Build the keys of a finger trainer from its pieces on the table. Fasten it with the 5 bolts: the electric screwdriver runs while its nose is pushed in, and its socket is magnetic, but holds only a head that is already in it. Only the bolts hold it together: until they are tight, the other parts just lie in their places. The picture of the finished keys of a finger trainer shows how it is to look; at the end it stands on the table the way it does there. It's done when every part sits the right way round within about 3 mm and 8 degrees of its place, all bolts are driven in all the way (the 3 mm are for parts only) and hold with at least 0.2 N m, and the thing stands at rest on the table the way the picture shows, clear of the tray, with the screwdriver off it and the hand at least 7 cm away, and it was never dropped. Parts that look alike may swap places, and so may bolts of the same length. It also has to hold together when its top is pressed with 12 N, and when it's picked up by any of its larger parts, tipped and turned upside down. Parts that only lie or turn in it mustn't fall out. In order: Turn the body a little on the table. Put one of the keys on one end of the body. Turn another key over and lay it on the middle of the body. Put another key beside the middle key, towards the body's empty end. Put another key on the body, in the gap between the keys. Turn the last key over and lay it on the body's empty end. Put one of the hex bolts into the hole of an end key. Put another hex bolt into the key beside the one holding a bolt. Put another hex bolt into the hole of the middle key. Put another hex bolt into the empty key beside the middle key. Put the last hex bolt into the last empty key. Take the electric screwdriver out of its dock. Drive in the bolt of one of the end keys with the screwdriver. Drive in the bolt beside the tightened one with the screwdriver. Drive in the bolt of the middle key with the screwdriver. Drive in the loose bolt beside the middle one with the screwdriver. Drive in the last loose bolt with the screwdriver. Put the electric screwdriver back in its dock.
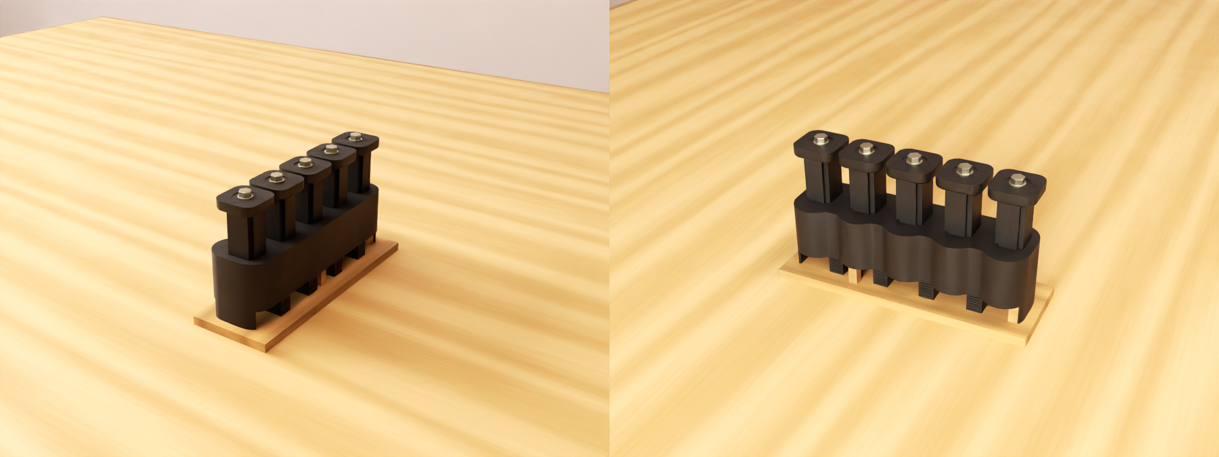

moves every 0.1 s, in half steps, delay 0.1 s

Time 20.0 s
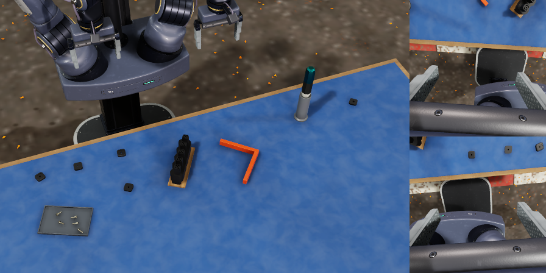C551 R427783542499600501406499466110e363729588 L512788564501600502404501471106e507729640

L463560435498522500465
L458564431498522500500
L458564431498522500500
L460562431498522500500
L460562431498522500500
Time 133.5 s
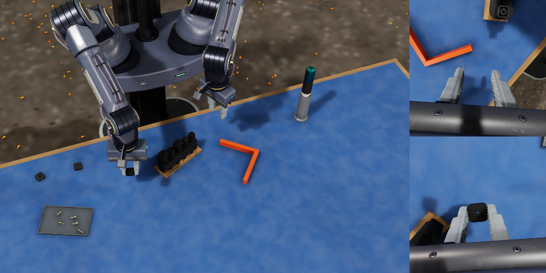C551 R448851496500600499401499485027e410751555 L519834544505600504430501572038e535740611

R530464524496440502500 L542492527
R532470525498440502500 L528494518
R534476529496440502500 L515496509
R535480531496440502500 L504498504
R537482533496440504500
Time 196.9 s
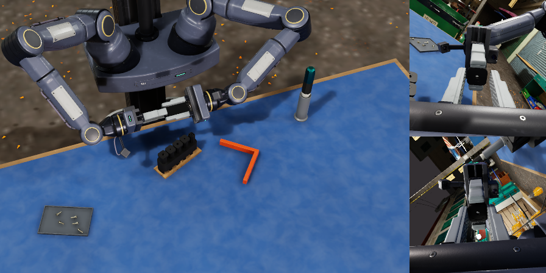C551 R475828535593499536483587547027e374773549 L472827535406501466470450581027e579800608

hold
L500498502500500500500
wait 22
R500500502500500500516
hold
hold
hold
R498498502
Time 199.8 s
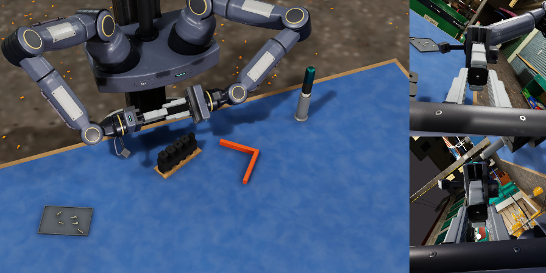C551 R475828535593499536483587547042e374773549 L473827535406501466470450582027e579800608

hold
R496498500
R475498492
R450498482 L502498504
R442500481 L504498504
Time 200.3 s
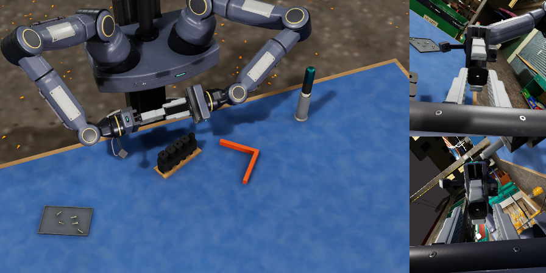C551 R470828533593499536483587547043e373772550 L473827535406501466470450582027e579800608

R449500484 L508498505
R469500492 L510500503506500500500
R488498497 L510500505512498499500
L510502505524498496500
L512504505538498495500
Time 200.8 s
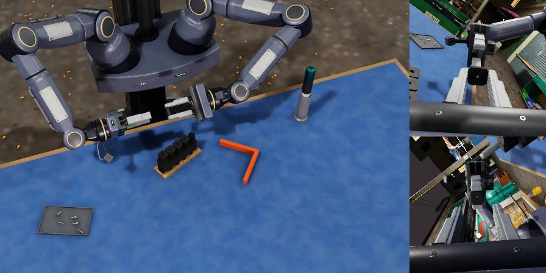C551 R463828530593499536483587547043e370772552 L475827536406504466469446578027e579798609

L512504503550494494500
L512506503556490493500
L512506503558488493500
L512506501558486493500
L512506499558482493500
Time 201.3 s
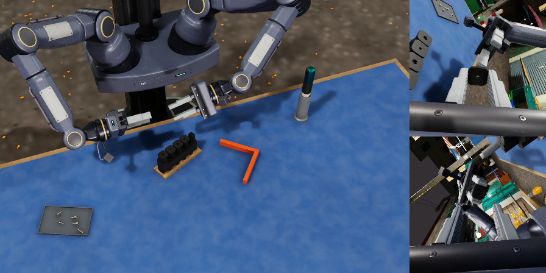C551 R463828530593499536483587547043e370772552 L478829536409525466461419543027e573777610

L514506499557480491500
L514504499555478491500
L514504499555476491500
L514506497555472491500
L514506497552468492500
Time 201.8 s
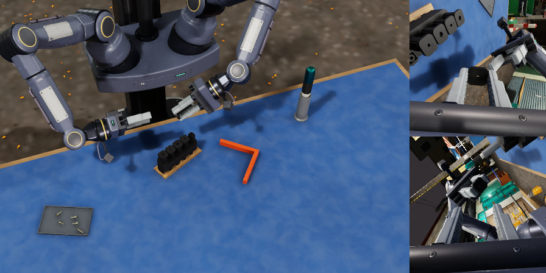C551 R463828530593499536483587547043e370772552 L482831535420551468451414485027e555753610

L514504497552466492500
L514506497549464490500
L514506497547462490500
L514508497545458490500
L514510497545456490500
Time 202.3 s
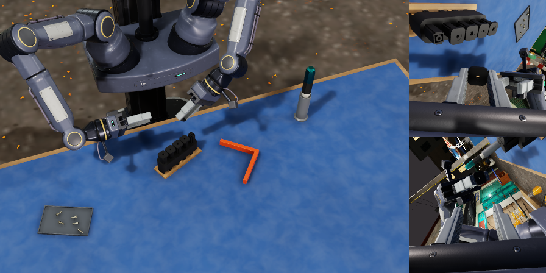C551 R463828530593499536483587547043e370772552 L485833533434569471456433440027e542744610

L512510497541456489500
L512510499539454489500
L512512501537452489500
L512512499535450487500
L510512499531448487500
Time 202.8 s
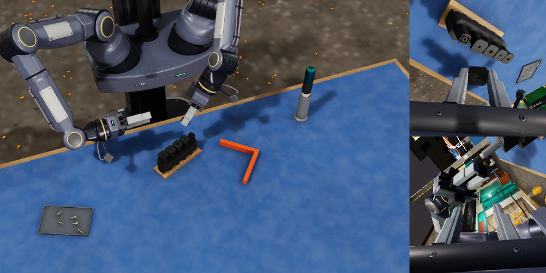C551 R463828530593499536483587547043e370772552 L489836532453585475483464408027e526738609

L510514501529446486500
L510514503527446486500
L510512503525446486500
L510512503523444484500
L508512501519444484500
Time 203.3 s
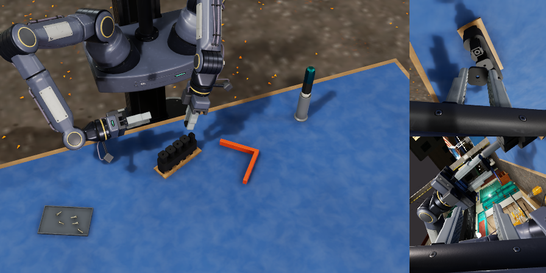C551 R463828530593499536483587547043e370772552 L492840532478596481531489406027e503737607

L508512503515444483500
L508512503511450485500
L506510504509458487500
L506510504505470492500
L504510502502482494500
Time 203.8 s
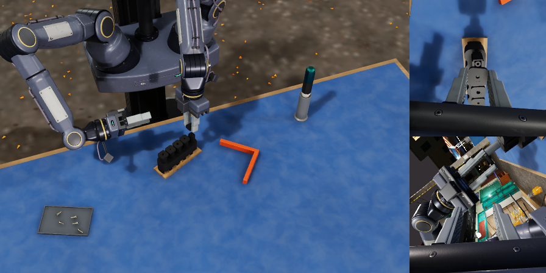C551 R463828530593499536483587547043e370772552 L493843532498599486566491425027e487740605

L502510502502492496500
L500512502
L500510504500500500500
L502508504
hold
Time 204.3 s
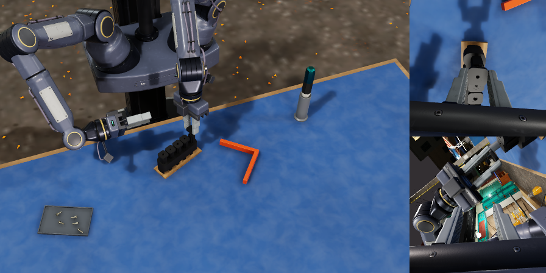C551 R463828530593499536483587547043e370772552 L494846532500599486568490427027e485742604

hold
hold
L500500502
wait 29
L502500502
L502504504500498500500
L502508504498498502500
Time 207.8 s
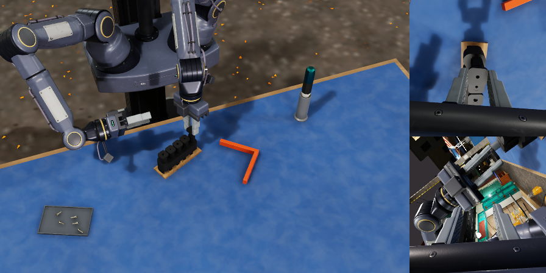C551 R463828530593499536483587547043e370772552 L494846532500599486568490427027e485742603

L502510504498498502500
L502512504
L502512504
L500510502
L500506502
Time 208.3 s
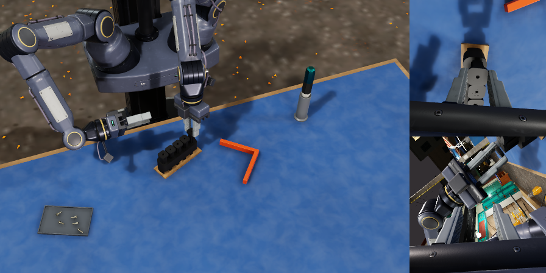C551 R463828530593499536483587547043e370772552 L494849532499599486569490428027e485743602

L502504502
L502504502
L500498502
hold
L502498502
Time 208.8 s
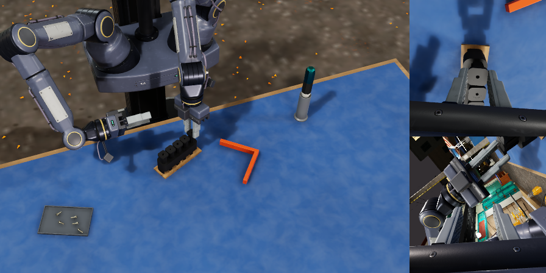C551 R463828530593499536483587547043e370772552 L494850532499599486569490428027e485743602

hold
hold
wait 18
L500500502
L498500500
L498498496
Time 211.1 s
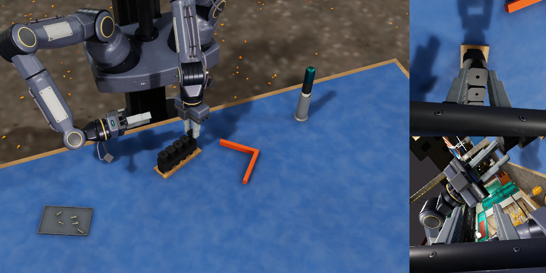C551 R463828530593499536483587547043e370772552 L494850532499599486569490428027e485743602

L500498494
L502500496500498500500
L502500498502498500500
L500500498508500499500
L500502498512500499500
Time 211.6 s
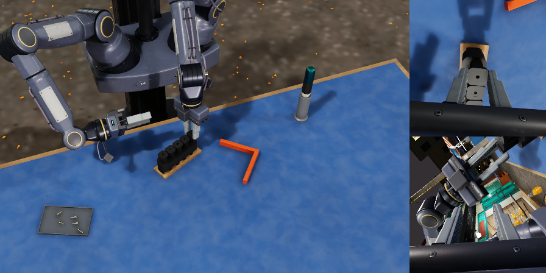C551 R463828530593499536483587547043e370772552 L494850531500599489569492429027e484745600

L500502500516500501500
L500502500518500501500
L500502502512500501500
L498500502
L498500504500500500500
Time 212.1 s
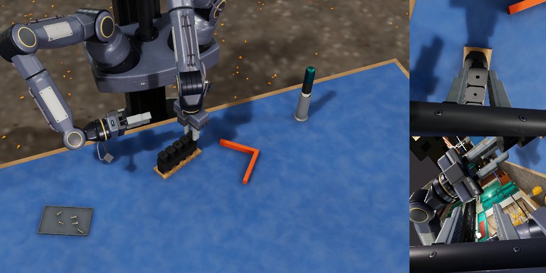C551 R463828530593499536483587547043e370772552 L494851531500600500569500428027e484748596

hold
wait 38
L500500502500500500514
L500500502500500500511
hold
hold
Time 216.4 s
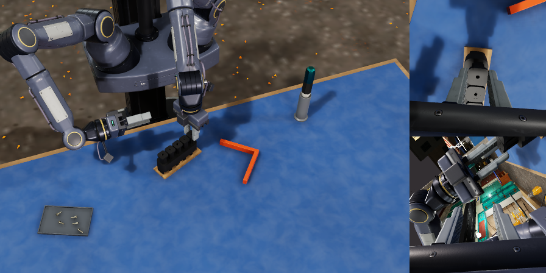C551 R463828530593499536483587547043e370772552 L493851531500600500569500428027e484748596

hold
hold
hold
L502484502
L502462502
L502450502
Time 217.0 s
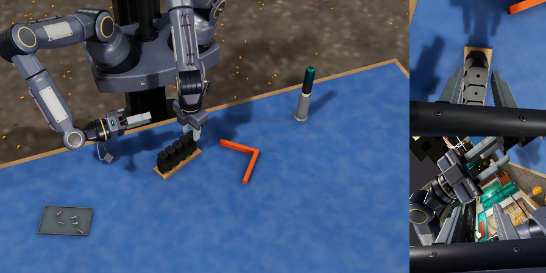C551 R463828530593499536483587547043e370772552 L493849531500600500569500428038e484748596

L502452502
L502468502
L500486502
hold
hold
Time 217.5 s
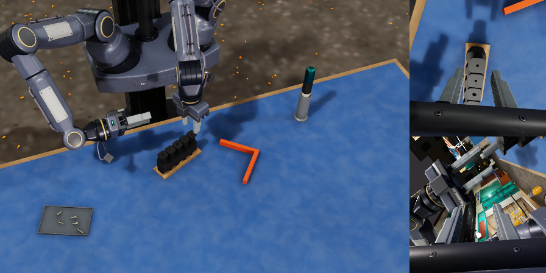C551 R463828530593499536483587547043e370772552 L493841531500600500570500428038e485745600

hold
hold
B500495500
B500483500
B500467500
L496498500500500500500 B500453500
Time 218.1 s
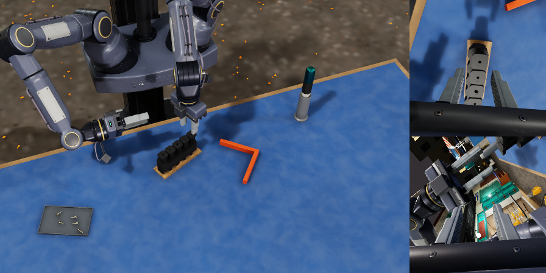C551 R459828529593499536483587547043e368772551 L490841530500600500570500428038e482745599

B500444500
B500443500
B500448500
B500458500
B500471500
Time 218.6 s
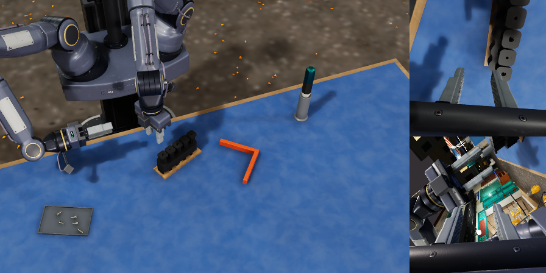C551 R431828519593499536483587547043e339772540 L462841519500600500570500428038e453744588

B500488500
hold
hold
hold
hold
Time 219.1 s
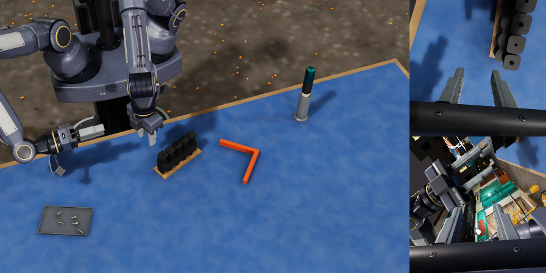C551 R429828518593499536483587547043e336772539 L460841518500600500570500428038e451744587

hold
hold
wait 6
R500500500498500502500
R498500496496500506500
R495504488495500514500
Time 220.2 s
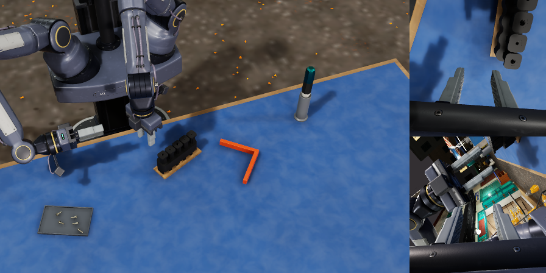C551 R428828518593500536482587546043e336772540 L459841518500600500570500428038e451745587

R490508477492500525500
R485512465487500535540
R478516456483500543540
R476518452482500550540
R474518448480500552540
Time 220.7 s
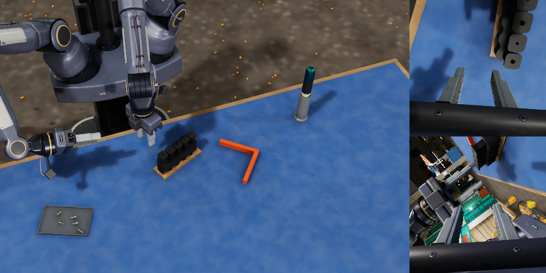C551 R424832509589530534458582538052e343761542 L459841518500600500570500428038e451745587

R474518448480500554537
R472518448480500554500
R470518448480500554500
R470516448480500552500
R470516448480500552500
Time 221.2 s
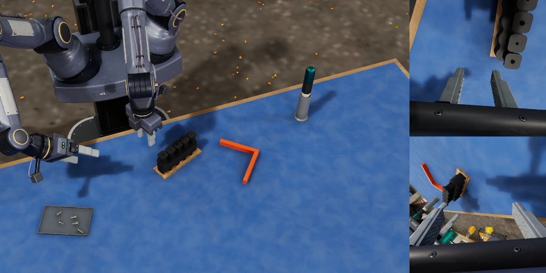C551 R416837496567569527426562526097e353754544 L459841518500600500570500428038e451745587

R470514448478500554500
R470514448480500554500
R468514448480500554500
R466516449480500550500
R468516448481500544500
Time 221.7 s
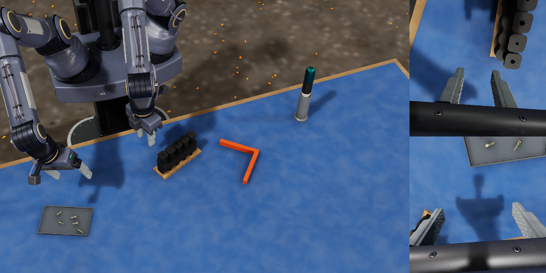C551 R408841482528595513405525518097e367751543 L459841518500600500570500428038e451745587

R472518454487500535500
R479518466492500525500
R486518479495500514500
R493514493496500506500
R498510498
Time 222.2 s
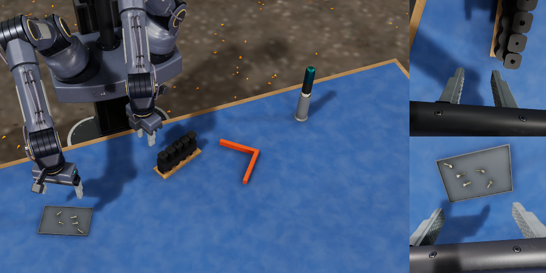C551 R400846470500600502401500517097e378755538 L459841518500600500570500428038e450744587

hold
hold
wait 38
R500498504500498500460
R500500502500494500460
R498502500500486500460
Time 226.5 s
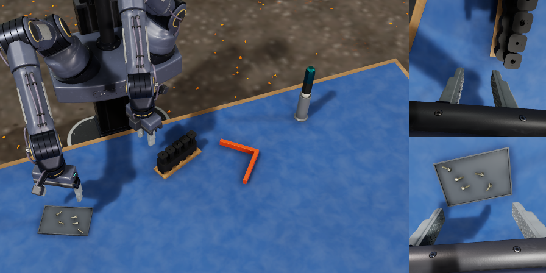C551 R400847470500600502401500516097e378755538 L459841518500600500570500428038e451744587

R498504500500472500500
R496504500500460500460
R494508500500450500460
R492510501500444500460
R494510500500440500464
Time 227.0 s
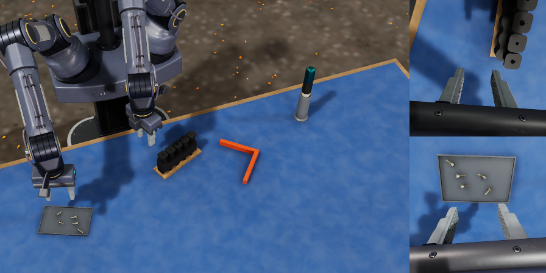C551 R399849470500600502401500483044e375757537 L459841518500600500570500428038e451744587

R494508498498440500500
R494510498498440500500
R494510498500440500500
R494510500500440500500
R494510500500440500500
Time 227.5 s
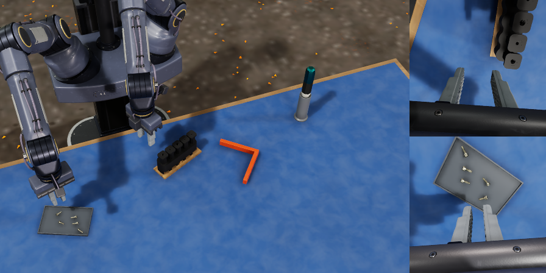C551 R398851469499600502421500439015e372759536 L459841518500600500570500428038e451744587

R494510500500440500500
R494510500500440500500
R494508498498440500500
R494510500500440500500
R494510500500442500500
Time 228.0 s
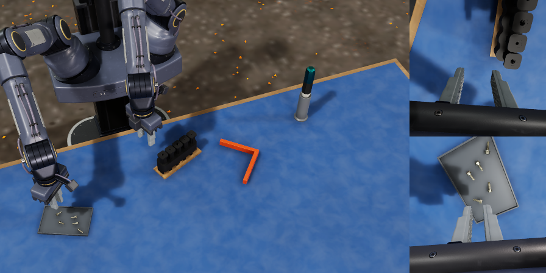C551 R396855468499600501469500405015e367762534 L459841518500600500570500428038e451744587

R494510500500440500500
R494510500498438500500
R496510500500440500500
R496512500500440500500
R496512500500440500500
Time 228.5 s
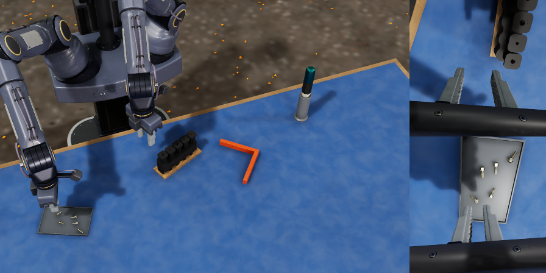C551 R395858468499600501517501402015e364765533 L459841518500600500570500428038e451744587

R496512500498440500500
R498510502498442500500
R496510502500450500500
R496512502500458500500
R498512500500472500500
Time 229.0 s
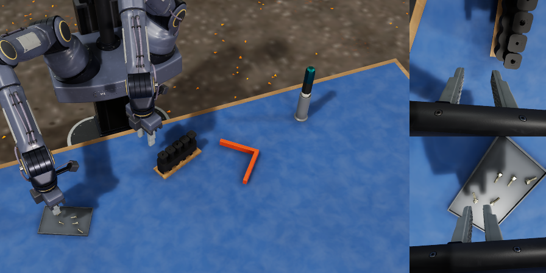C551 R394861468499600500567501425015e361769531 L459841518500600500570500428038e451744587

R498512502500484500500
R500510502500492500500
R500510502
R500508502
R500508502
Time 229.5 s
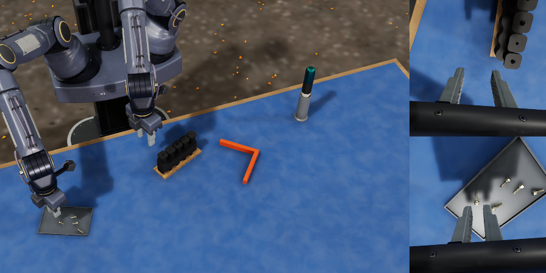C551 R393865468499600500574501433015e360771530 L459841518500600500570500428038e451744587

R500504502
hold
hold
R502498502
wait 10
R500498502
R498502502e494508496
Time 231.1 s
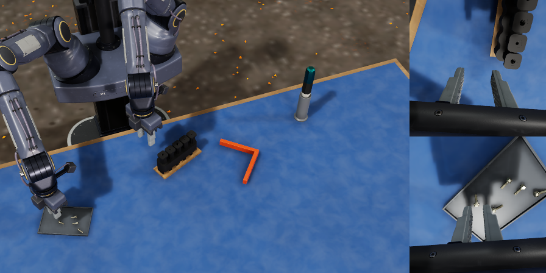C551 R393866468499600500574501433015e360771530 L459841518500600500570500428038e451744587

R498508502
R498510504
R500510504498498500500
R502506502
R502506502
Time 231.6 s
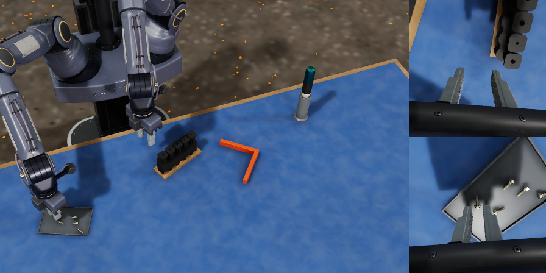C551 R393868468499600500575501434015e359772529 L459841518500600500570500428038e451744587

R502504502
R500504504
R500502502
R500502502
R500502502
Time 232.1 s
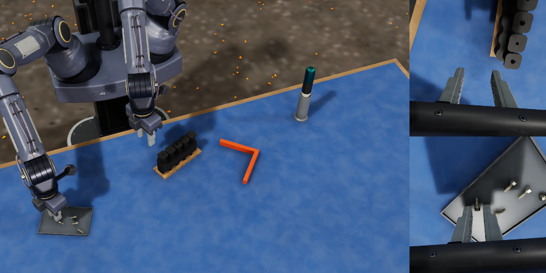C551 R393870468499600500575500434015e359773529 L459841518500600500570500428038e451744587

R500502502
R500504502
R500498502
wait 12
R500498502500500500485
hold
hold
hold
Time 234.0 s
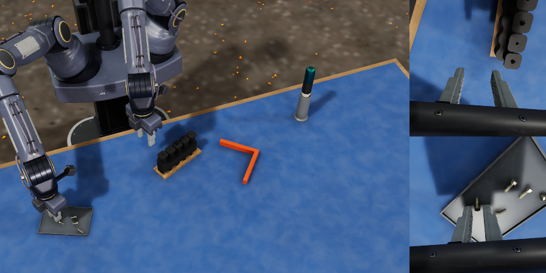C551 R393870468499600500575500434013e359773529 L459841518500600500570500428038e451744587

hold
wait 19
R502496502 L502498504
R502492504 L511498511
R502484504 L522494520
R504472506 L539492535
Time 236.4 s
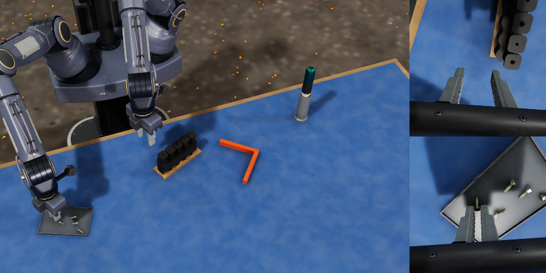C551 R393870468499600500575501434008e359773529 L460841520500600500570500428038e452743588

R509464509500502500500 L554488548
R519462514500506500500 L569486561
R528464520502514496500 L576484568
R534468527503526492500 L580486570
R539472531503540490500 L578486568
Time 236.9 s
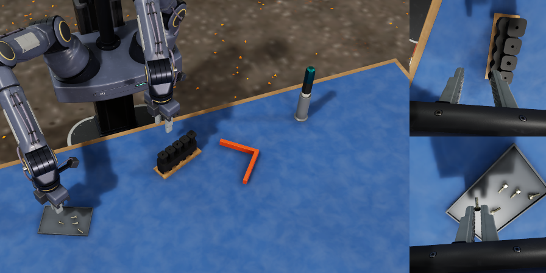C551 R396862470500600500572500430008e360768531 L474838531499600500570500428038e459736596

R541478531505550488500 L578486570
R543480531509556483500 L578484570
R543482531511558483500 L578486568
R543484533511558485500 L576486568
R543486533513558485500 L578488570
